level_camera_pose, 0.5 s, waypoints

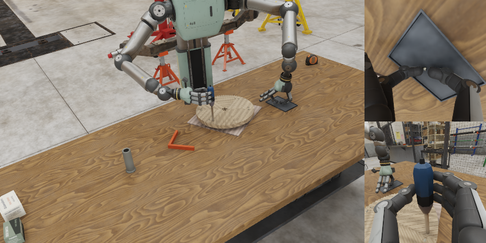R 42 848 1555, 97 1 -25, -25 -2 -97, 25, tips 0 -23 145, 23 20 147, 0 19 146, -23 19 146. L 422 1034 1727, -19 98 6, 94 20 -29, 7, tips 0 13 129, 23 -100 132, 0 -11 130, -23 -98 133. Base. Camera 1801, -6 53 84, 99 11 0
R511712639597501475475498403025t500500500i500500500m500500500r500500500 L606759682481598506594520471007t500500500i500500500m500500500r500500500 B500500500

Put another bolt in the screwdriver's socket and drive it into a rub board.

R510714639597502475475499403010t500531486i500482493m500481492r500481492 L606756682484599505595516474008i500496496r500495496
